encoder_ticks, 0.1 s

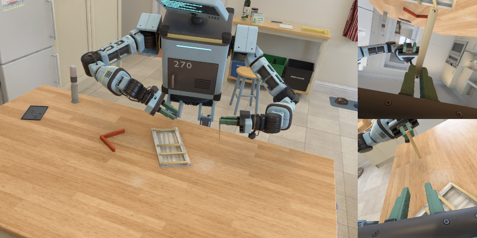R joints 89 45 -79 105 118 -40 -37, 474 -34 961, 0 89 -46, 96 -13 -26, 30. L joints 59 47 -36 89 137 -68 -79, 507 178 981, 0 -99 -10, 100 0 -5, 11. Torso joints 436. Base. Camera 1777 118 1665, -87 -9 -48, -14 99 8
3065,2561,1154,3247,3395,1599,1624,30,2716,2578,1636,3055,3605,1273,1154,11,436,0,0,2048

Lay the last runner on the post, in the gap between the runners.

3004,2509,1206,3207,3420,1619,1495,30,2681,2542,1654,3081,3658,1310,1097,0,436,0,0,2048
